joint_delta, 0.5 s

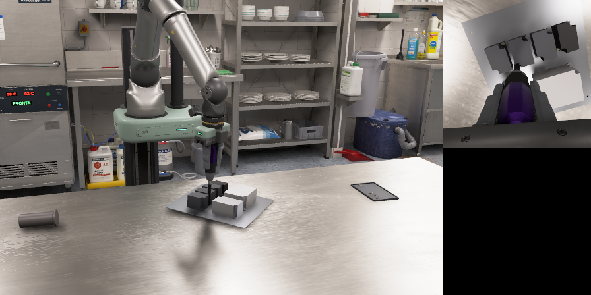R joints 6 40 25 108 -25 41 3, 510 115 152, -5 -2 -100, -53 85 1, 31. Torso joints 582. Base. Camera 1755 -285 595, -90 31 -29, 32 95 2

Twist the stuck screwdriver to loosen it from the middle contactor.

R508499511494507513482490 B500500500
